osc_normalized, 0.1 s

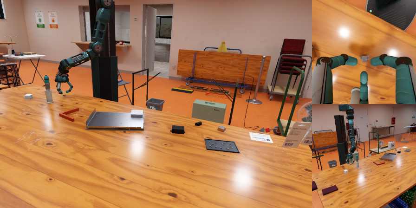R 126 -349 25, 0 0 -100, 78 62 0, 35, tips 0 -26 137, 22 13 136, -22 13 136. Base. Camera 1757 -196 494, -88 34 -34, 35 94 5

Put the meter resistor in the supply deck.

[0.003, 0.004, -0.036, 0.000, 0.001, -0.018, 0.52, 0.000, 0.000, 0.000, 0.000, 0.000, 0.000, 0.000, 0.000, 0.000, 0.000, 0.000, 0.000]
